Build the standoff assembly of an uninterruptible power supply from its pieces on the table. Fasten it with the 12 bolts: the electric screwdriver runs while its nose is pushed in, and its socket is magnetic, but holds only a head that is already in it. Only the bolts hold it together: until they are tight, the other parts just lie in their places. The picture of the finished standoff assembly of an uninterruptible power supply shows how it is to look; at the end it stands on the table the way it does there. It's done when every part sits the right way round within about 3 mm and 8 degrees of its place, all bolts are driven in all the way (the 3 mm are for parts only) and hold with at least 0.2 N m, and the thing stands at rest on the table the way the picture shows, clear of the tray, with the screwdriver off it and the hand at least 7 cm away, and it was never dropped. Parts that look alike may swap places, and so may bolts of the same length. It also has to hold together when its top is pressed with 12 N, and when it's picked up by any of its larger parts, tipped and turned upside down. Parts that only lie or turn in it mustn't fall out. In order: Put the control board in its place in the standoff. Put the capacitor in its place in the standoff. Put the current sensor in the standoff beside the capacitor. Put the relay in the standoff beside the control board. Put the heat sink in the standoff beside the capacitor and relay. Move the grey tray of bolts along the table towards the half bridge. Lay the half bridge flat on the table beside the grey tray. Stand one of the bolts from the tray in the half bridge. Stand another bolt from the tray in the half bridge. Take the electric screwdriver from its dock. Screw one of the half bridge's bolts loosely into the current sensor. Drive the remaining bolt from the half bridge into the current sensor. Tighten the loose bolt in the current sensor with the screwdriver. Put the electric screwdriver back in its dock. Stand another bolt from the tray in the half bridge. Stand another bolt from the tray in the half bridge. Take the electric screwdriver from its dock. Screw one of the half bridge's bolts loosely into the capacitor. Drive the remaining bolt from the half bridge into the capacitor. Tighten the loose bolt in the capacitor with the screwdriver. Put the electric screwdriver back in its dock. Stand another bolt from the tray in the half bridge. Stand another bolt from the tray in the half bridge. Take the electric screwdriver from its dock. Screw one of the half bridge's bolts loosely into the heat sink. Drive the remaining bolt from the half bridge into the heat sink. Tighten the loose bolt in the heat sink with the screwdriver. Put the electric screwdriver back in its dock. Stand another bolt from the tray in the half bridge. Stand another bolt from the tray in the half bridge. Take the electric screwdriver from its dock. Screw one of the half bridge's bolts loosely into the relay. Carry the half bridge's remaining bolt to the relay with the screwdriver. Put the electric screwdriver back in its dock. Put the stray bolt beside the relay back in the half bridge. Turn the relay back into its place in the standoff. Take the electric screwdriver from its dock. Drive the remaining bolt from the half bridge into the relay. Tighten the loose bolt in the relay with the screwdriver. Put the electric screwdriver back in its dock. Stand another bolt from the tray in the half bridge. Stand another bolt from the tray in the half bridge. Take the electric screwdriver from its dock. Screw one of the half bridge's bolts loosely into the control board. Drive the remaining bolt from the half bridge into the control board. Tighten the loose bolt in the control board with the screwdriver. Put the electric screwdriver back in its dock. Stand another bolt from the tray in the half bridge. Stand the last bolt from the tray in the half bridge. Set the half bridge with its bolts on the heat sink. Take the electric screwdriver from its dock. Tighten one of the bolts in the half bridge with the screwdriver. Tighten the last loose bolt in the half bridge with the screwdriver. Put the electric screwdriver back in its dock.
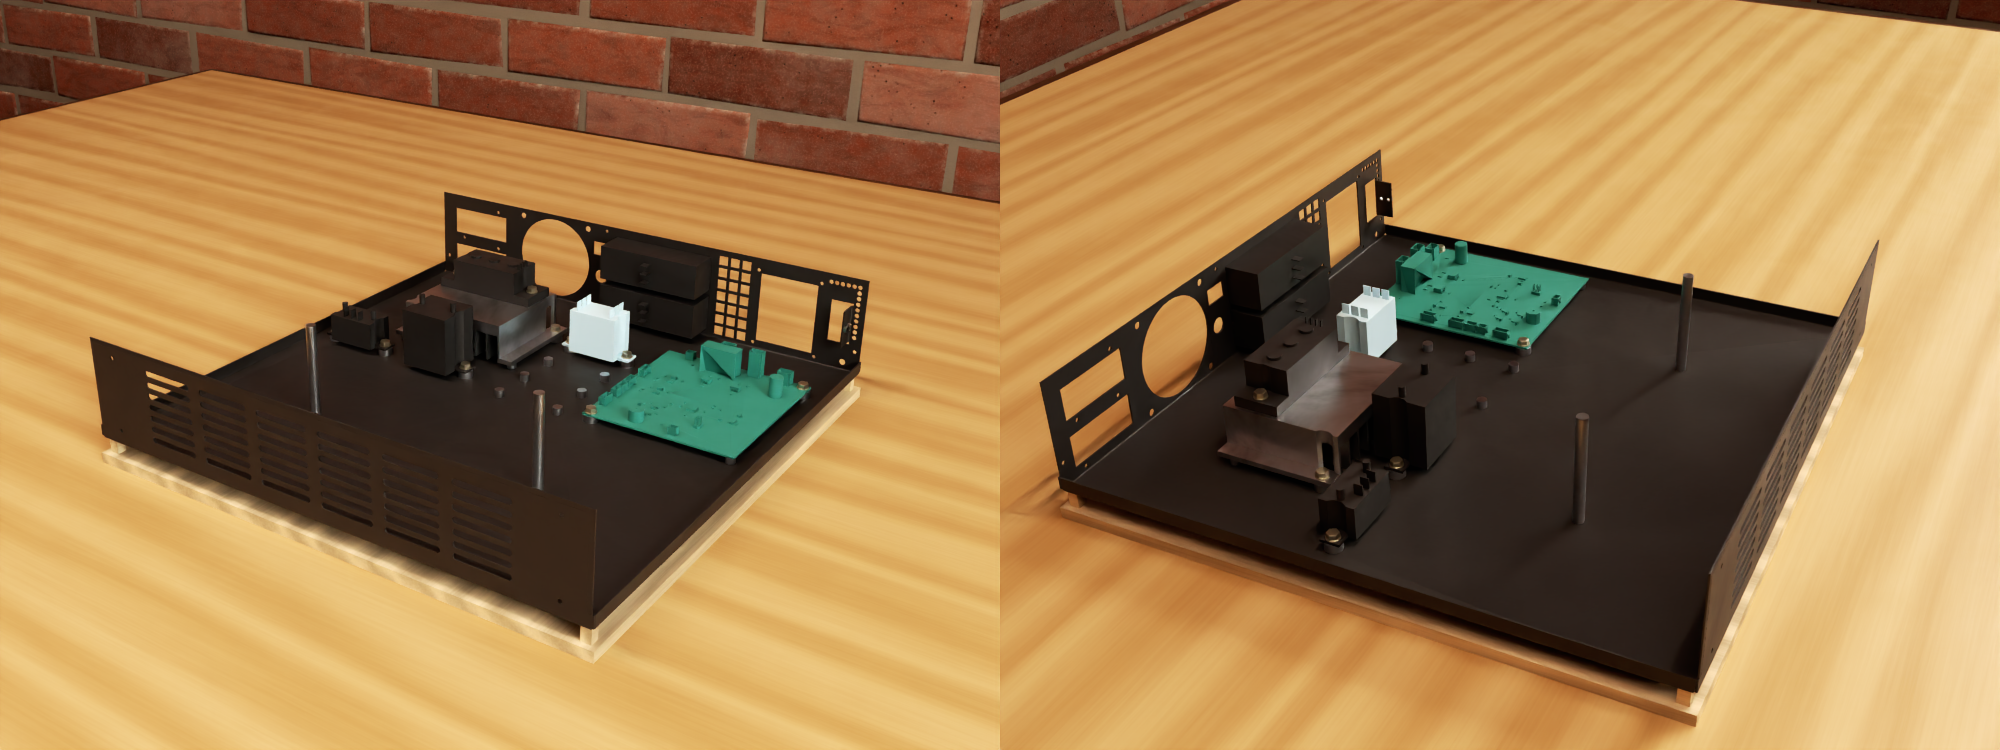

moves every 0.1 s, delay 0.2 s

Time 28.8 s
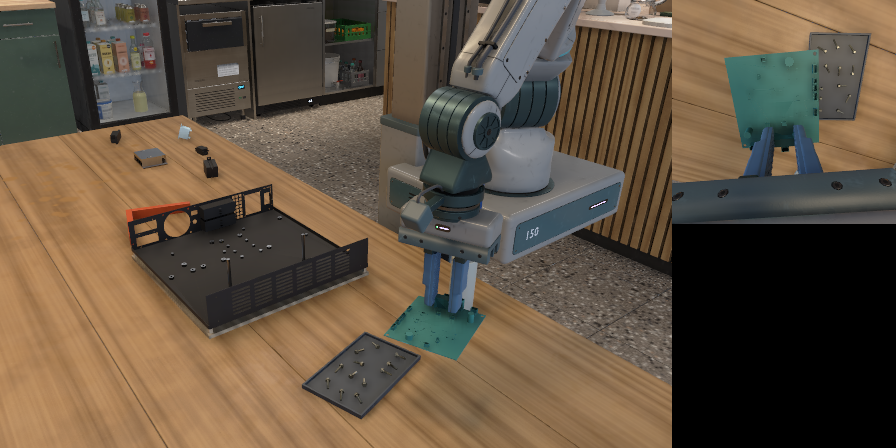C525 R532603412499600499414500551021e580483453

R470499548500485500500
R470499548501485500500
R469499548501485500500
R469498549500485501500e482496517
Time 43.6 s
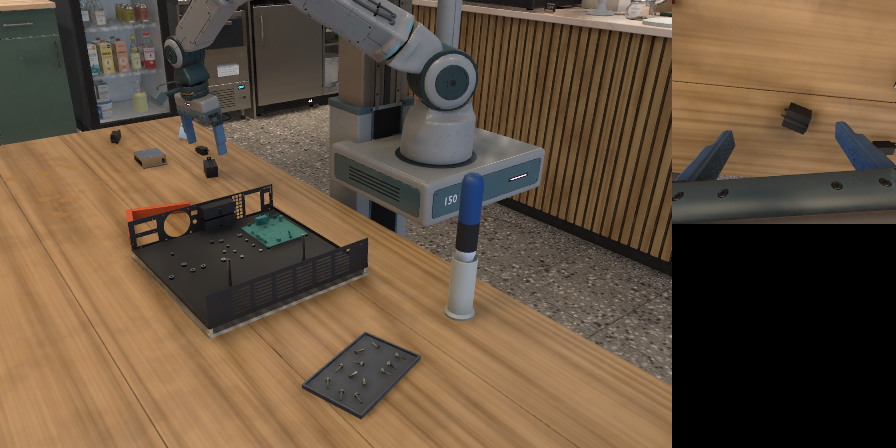C525 R425615597510599511431499573110e473511537

hold
hold
hold
hold
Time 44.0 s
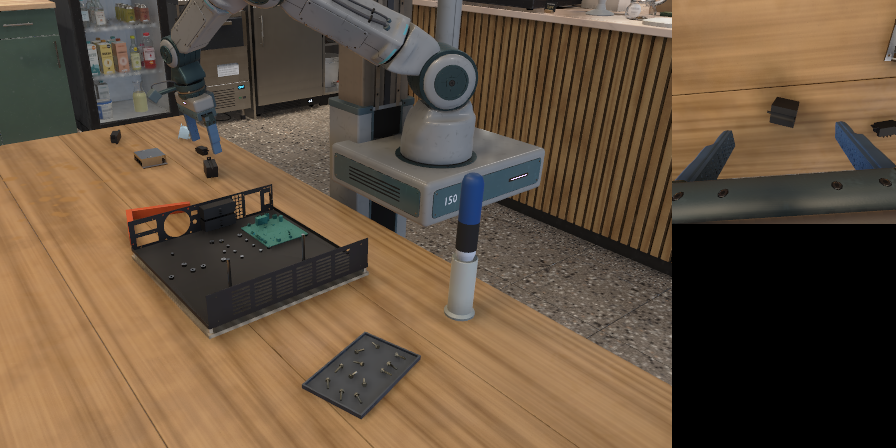C525 R424615601514599510442499582110e470515538

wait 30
B502500500
B510500500
B524500500
B539500501
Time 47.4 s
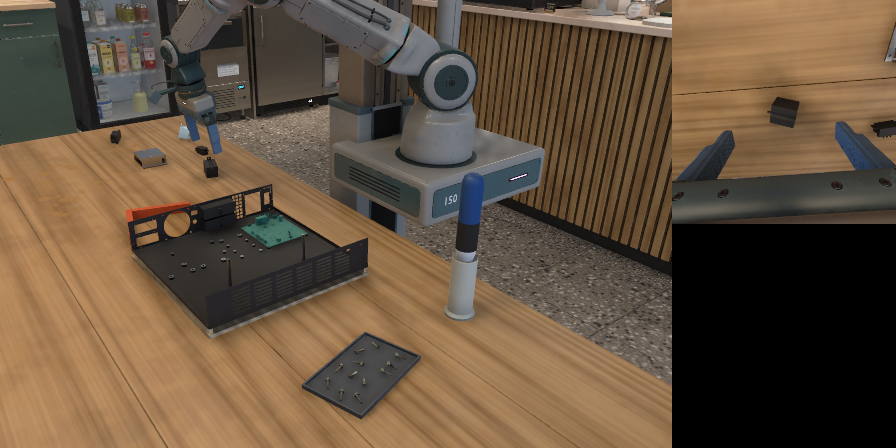C525 R424615600514599510442500581110e470515538

R501499498 B551500501
R500500498 B559500501
B563500501
B563500501
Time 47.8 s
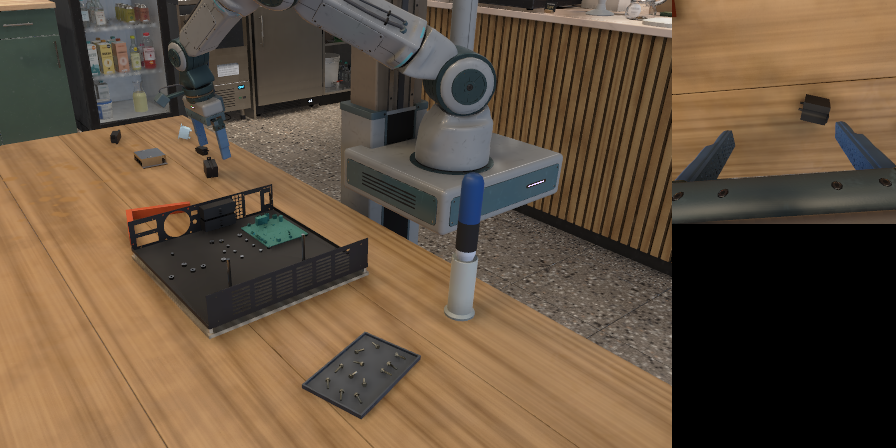C525 R432615589514599510442500581110e478515527

B558500501
B549500501
B536500500
R500500502 B521500500
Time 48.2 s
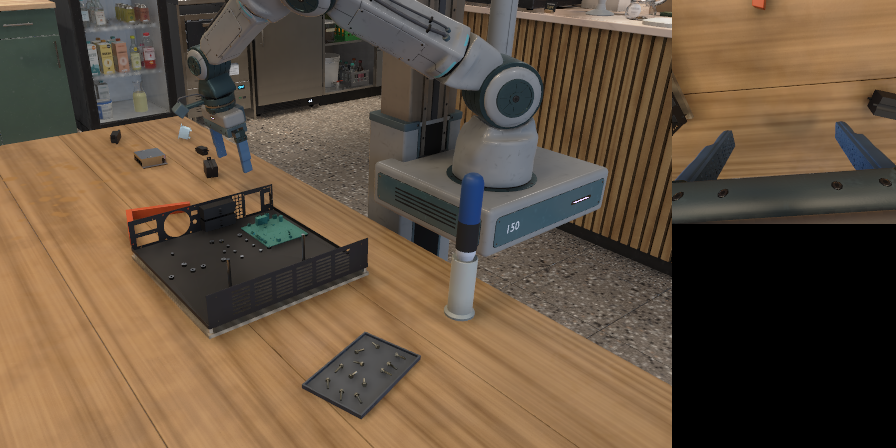C525 R447615568513599510442499581110e493515506

hold
hold
hold
R500500500
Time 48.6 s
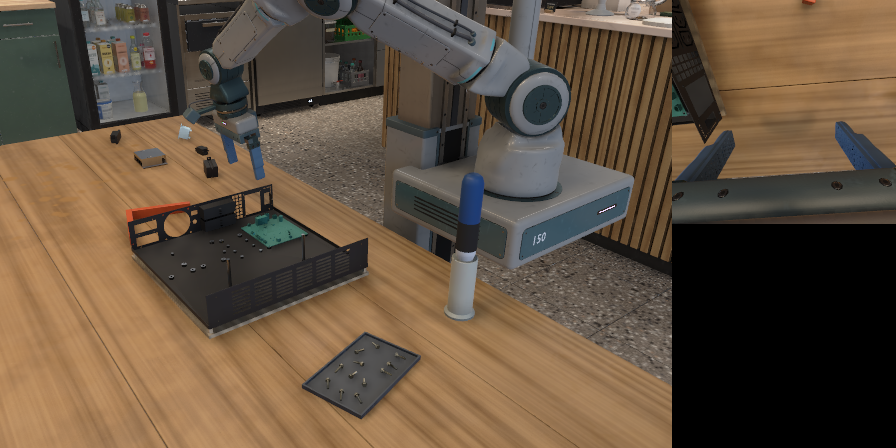C525 R453615560513599511442499581110e499515498

hold
hold
hold
hold
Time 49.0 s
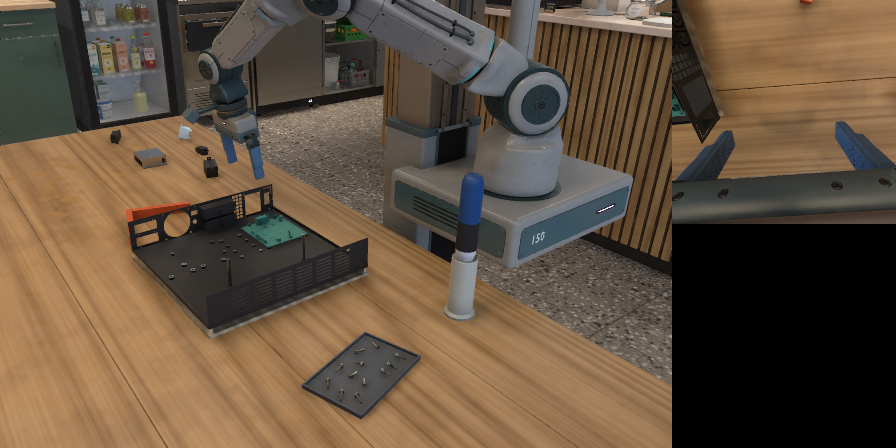C525 R453615560513599510442499581110e499515498

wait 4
R499496501500501501500
R498490502499503502500
R496478504498507503493
R494464506497512505500
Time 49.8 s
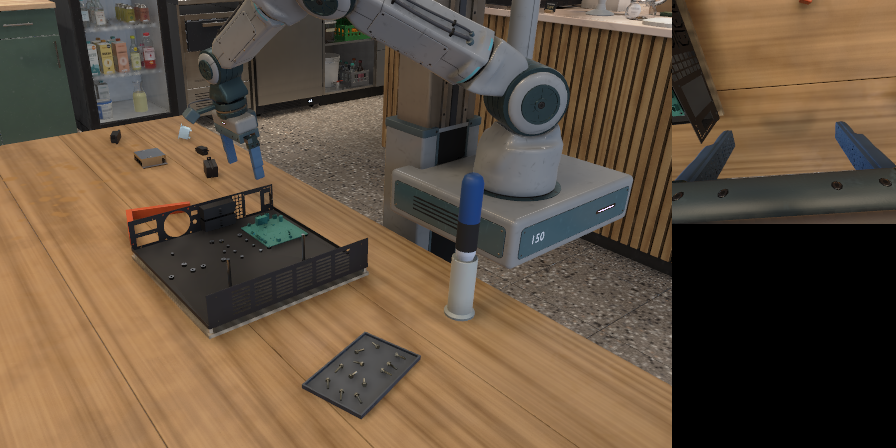C525 R453615561513599510442499582110e499515499

R491453508496516507487
R490447509496517509500
R489450510496518509495
R488457511496520510500
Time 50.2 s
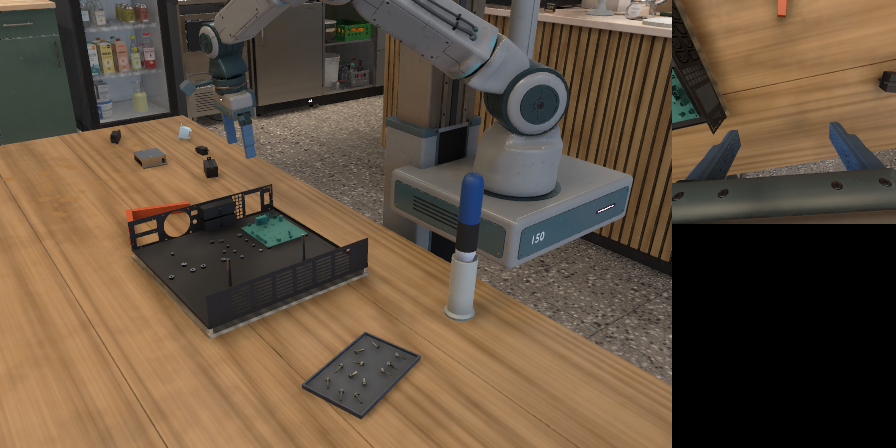C525 R450602563507600505455499589097e503508502

R488468514497522511495
R487477515498523513500e506493504
R486487516499524513497
R485494518500526514500
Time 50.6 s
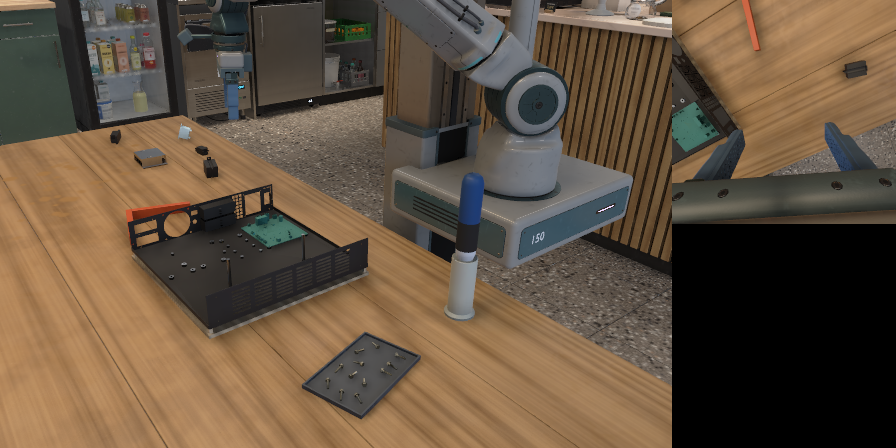C525 R446584568494600500482499598087e508501506

R485498521502527515496
R486499521503527515500
R486499520504526514496
R486498520506526513500
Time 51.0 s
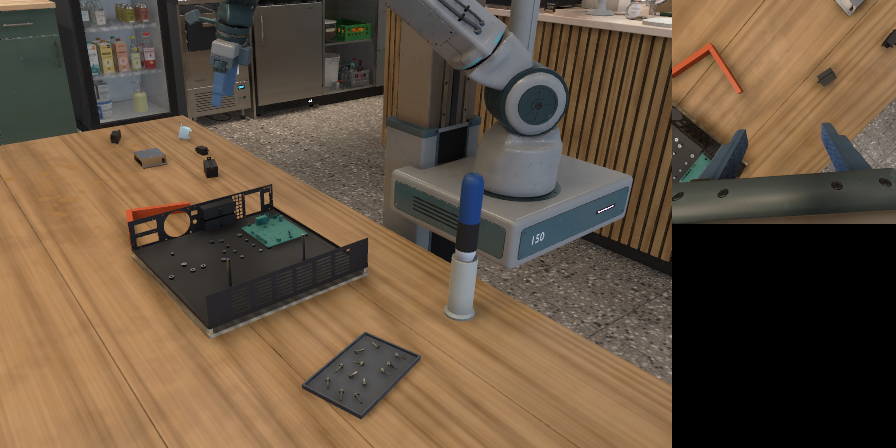C525 R440581575475597505518500598080e509500506

R487500520507526512497
R488505521508526512500
R489515520508524510495
R490525518508521509500
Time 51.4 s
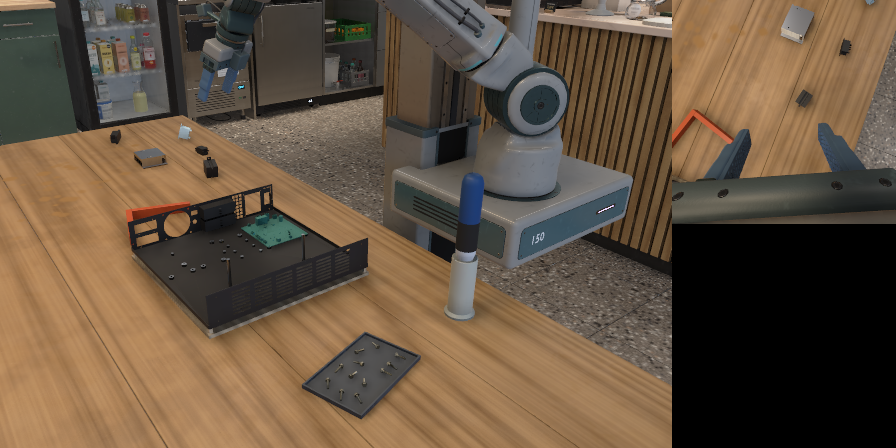C525 R435580583462590524553500585073e508502502

R492537517508519507495e477537485
R493547516508517506500
R493553514508516505495
R494555513507515504500
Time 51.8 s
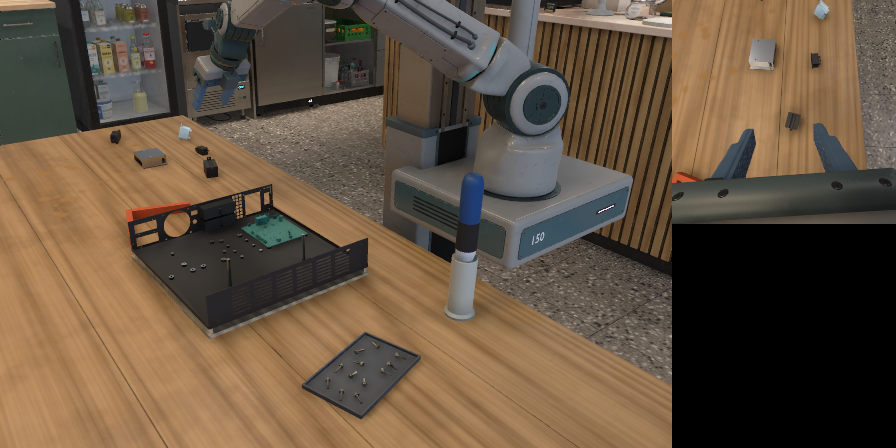C525 R431589591462581545577500564063e500513496

R495553512507514504495
R495550511507513503500
R496541509505510503500
R497528507e494538499
